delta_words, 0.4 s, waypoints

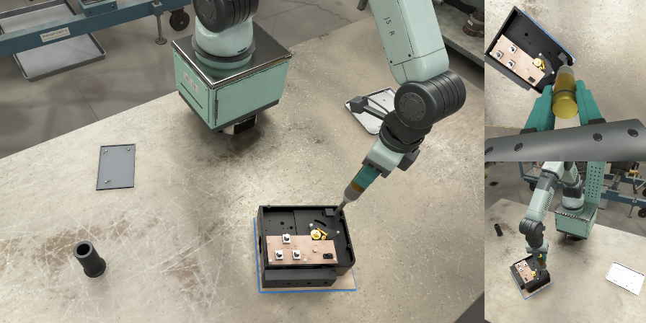R 295 572 416, -4 100 9, 58 -4 81, 32. Camera 829, 6 80 60, 100 -8 0

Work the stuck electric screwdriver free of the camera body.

R right 3 near 5 tipaway 1 tipleft 1 close 31
